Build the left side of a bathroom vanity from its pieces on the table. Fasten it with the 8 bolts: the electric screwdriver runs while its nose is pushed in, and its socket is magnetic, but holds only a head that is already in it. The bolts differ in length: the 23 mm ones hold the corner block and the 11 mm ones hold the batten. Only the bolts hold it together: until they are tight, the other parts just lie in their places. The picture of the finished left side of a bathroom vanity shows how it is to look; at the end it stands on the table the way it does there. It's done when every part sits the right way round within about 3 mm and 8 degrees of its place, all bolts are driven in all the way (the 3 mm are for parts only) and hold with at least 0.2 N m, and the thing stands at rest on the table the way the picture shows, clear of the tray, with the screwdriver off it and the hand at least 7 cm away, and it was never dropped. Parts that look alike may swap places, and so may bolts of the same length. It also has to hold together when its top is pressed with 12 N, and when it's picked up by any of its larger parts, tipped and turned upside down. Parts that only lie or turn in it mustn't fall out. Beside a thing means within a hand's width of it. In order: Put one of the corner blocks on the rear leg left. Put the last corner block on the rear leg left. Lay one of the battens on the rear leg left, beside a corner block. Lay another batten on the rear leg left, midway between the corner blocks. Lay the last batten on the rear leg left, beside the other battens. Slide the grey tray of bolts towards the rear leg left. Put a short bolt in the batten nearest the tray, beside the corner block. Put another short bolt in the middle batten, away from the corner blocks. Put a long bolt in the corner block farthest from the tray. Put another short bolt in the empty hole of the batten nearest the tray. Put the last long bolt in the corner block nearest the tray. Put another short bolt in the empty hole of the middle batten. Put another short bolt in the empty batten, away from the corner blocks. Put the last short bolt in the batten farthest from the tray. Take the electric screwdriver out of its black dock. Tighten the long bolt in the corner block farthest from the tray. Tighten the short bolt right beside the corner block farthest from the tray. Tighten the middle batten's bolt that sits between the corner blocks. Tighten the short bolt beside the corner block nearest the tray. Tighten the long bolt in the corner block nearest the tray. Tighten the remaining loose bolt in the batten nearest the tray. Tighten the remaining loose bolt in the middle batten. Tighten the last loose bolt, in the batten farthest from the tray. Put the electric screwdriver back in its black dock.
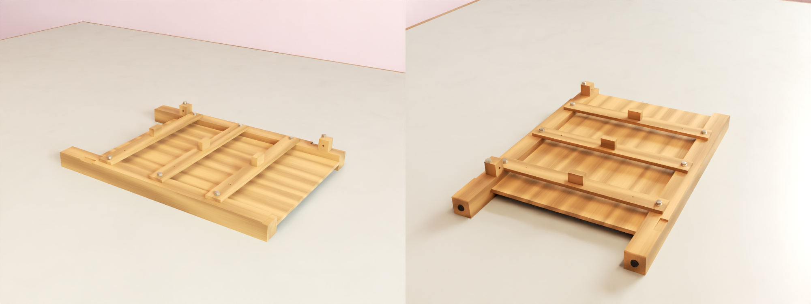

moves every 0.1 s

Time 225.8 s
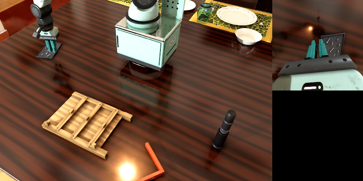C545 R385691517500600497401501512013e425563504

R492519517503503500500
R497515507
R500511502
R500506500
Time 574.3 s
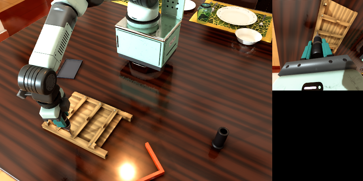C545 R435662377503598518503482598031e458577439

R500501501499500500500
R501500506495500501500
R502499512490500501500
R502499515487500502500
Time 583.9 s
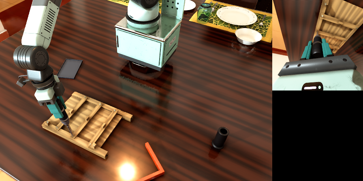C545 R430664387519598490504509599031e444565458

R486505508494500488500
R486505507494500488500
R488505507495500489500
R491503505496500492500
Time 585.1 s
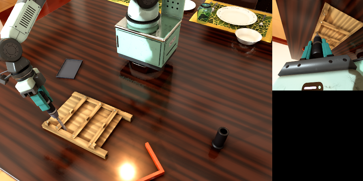C545 R418660392533593485494518598031e432573468

R480494509501487509500
R483497508501490508500
R486499507501492506500
R490501505500495504500
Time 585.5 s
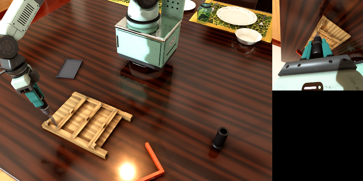C545 R411659396525596491478515596031e433572467

R494504503
R497504502
R499503501
R500502500
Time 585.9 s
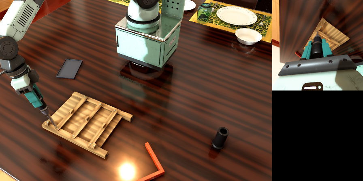C545 R410661396524597491477515596031e432573468

hold
hold
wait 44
R500501500
R500502500
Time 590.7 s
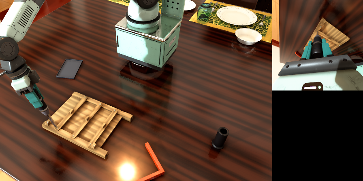C545 R410662396524597491477515596031e432573468

R501502500
R501501500
R500501500
R500501500
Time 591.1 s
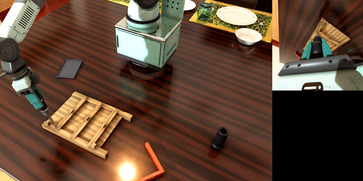C545 R410663396524597491477515596031e432574467

R500501500
R502500499500500501500
R506499497502500505500
R510498496504500509500
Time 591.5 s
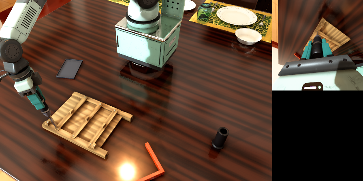C545 R411663396522597492477513596031e433573467

R514498495505500511500
R515498495505500512500
R515499494504500512500
R512500496503500509500
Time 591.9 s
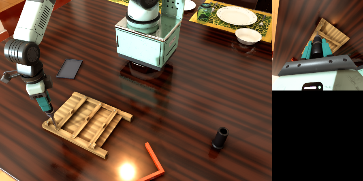C545 R418662393503600499476502597031e442565461

R506500498502500505500
hold
hold
hold
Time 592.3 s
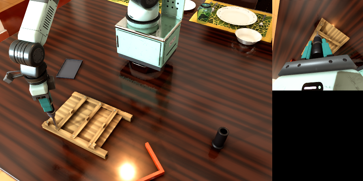C545 R419662393501600500476501597031e444563459

Re503499496
hold
hold
hold
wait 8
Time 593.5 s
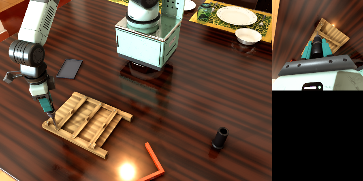C545 R419662393501600500476501597031e445563459

hold
R500502500
R500503500
R500504500
R500504500
R500504500
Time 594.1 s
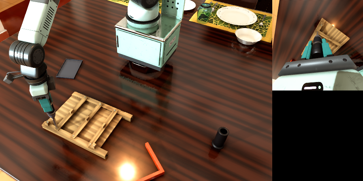C545 R419663393501600500476500597031e445563458

hold
hold
hold
R500504500
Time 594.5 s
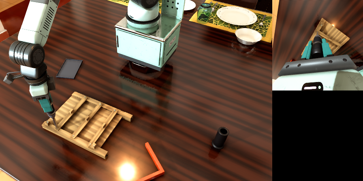C545 R419663393501600500476500597031e445563458

hold
hold
hold
hold
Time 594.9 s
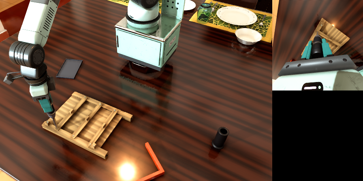C545 R419663393501600500475500597031e445563458

hold
hold
R500504500
hold
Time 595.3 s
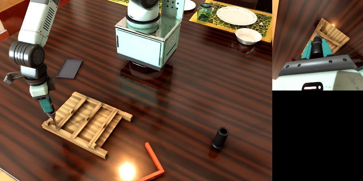C545 R419663393501600500475500597031e445563458

hold
hold
hold
R500504501
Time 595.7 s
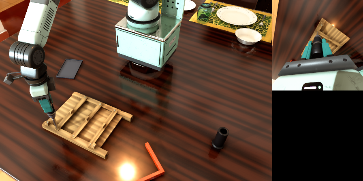C545 R419663393501600500475500597031e445563458

hold
hold
hold
hold
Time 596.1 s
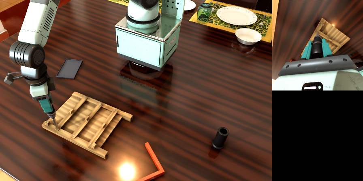C545 R419663393501600500475500597031e445563458

R500504500
hold
hold
hold
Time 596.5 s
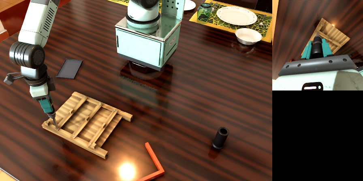C545 R419663393501600500475500597031e445564458

hold
hold
hold
hold
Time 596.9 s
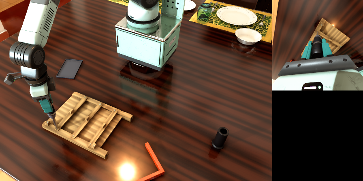C545 R419664393501600500475500597031e445564458

R500504500
hold
hold
hold
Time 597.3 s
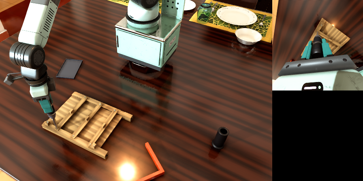C545 R419664393501600500475500597031e445564458

hold
hold
hold
hold
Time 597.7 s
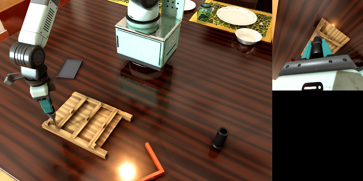C545 R419664393501600500475500597031e445564458

R500504501
hold
hold
R500503500
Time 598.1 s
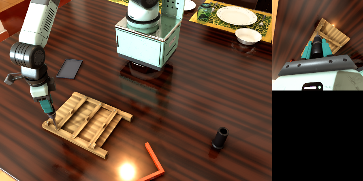C545 R419664393501600500475500597031e444564458

hold
hold
hold
hold
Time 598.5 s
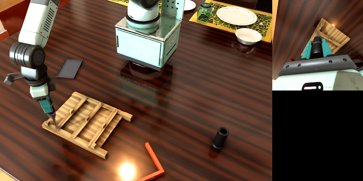C545 R419664393501600500475500597031e445564458

hold
hold
hold
hold
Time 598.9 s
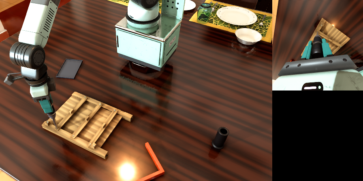C545 R419664393501600500475500597031e445564458

hold
hold
hold
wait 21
R499502501499500499500
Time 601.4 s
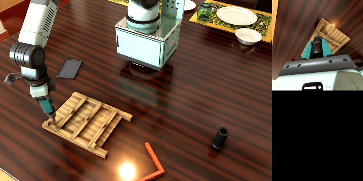C545 R419664393501600500475500597031e445564458

R498500502499500497500
R494500503498500494500
R490502504497500491500
R487503506495500489500
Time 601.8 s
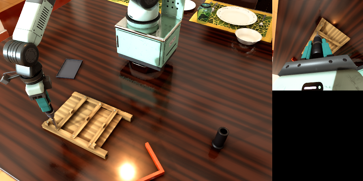C545 R416663394509600497476505597031e440566461

R486503507495500488500
R486504507495500487500
R485504507495500487500
R486504506495500488500
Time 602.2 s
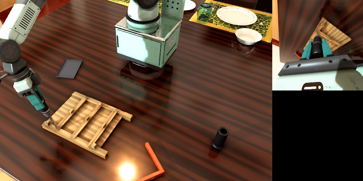C545 R410664396527596489478518596031e431575468

R487504506495500489500
R490503504496500492500
R493501503498500494500
R496499501499500496500
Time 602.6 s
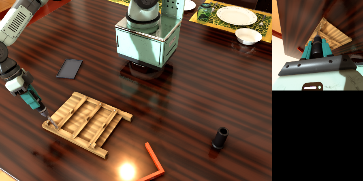C545 R406666398540590483481526595031e426584471

R499497500
R501492500500500502500
R502486499501500505500
R503483499503501508500
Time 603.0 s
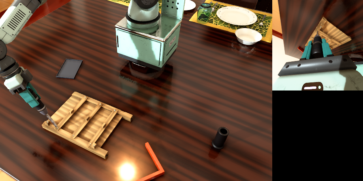C545 R406663398538591483480525595031e427581471

R505484499505502512500
R505485499507503515500
R505486498507503516500
R505488498507503515500
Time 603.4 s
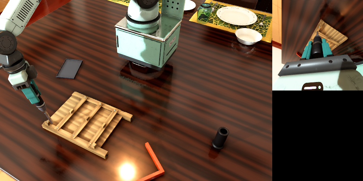C545 R408657398518598491480513597031e435568468

R504491498507503513500
R502494498506503510500
R501497499504502507500
R499500500502501504500
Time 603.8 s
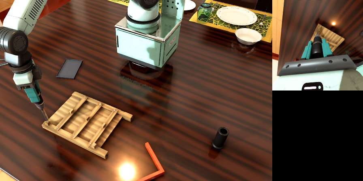C545 R409655397504600498483502598031e442562463

R500503500501501502500
R500504500
R500503500
R499501500
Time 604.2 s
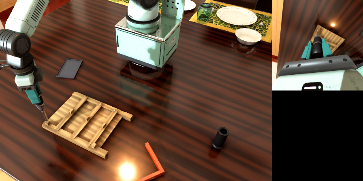C545 R409656397501600500484501599031e442562462

hold
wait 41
R500500500
R500501501
R499503501
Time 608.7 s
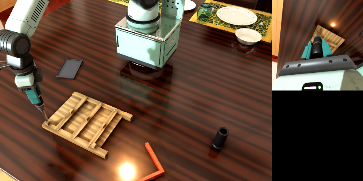C545 R409657397501600500484501599031e442562463

R499503501
R500502500
R500501500
R500502500
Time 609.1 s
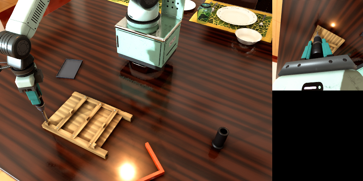C545 R408658397501600499484501599031e442563462

R500502500
hold
R500500500
R500501499
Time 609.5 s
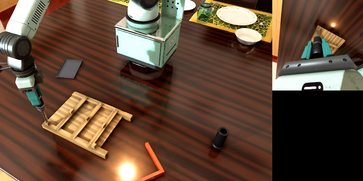C545 R408659397501600499484501599031e441563462

hold
hold
R500500500500500500500
hold
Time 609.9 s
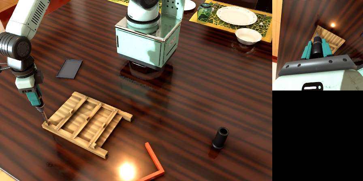C545 R408659397501600500484500599031e442563462

Re503499497
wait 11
R500501500
R500502500
R500503500
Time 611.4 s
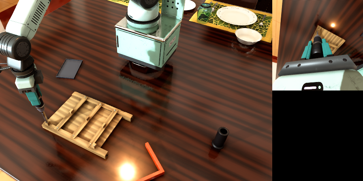C545 R408659397501600500484500599031e442563461

R500504500
R500504500
R500504500
R500504500
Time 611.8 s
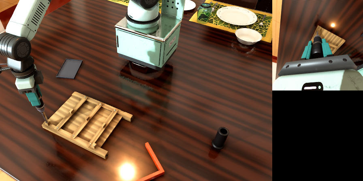C545 R408659397501600500484500599031e442563461

hold
hold
R500504500
hold
